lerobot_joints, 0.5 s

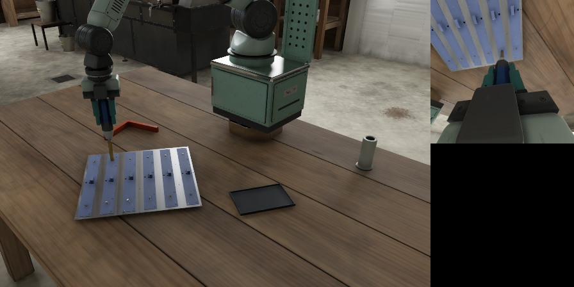R joints 26 46 16 100 -19 37 -54, 488 -156 147, 1 1 -100, 81 -58 0, 31. Camera 975 748 609, -63 -61 -48, -70 72 0
{"j1.pos": 26.4, "j2.pos": 46.1, "j3.pos": 16.2, "j4.pos": 99.6, "j5.pos": -18.9, "j6.pos": 36.8, "j7.pos": -54.2, "grip.pos": 33}

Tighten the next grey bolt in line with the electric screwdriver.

{"j1.pos": 26.1, "j2.pos": 46.4, "j3.pos": 15.8, "j4.pos": 99.7, "j5.pos": -19.1, "j6.pos": 36.4, "j7.pos": -53.7, "grip.pos": 0}
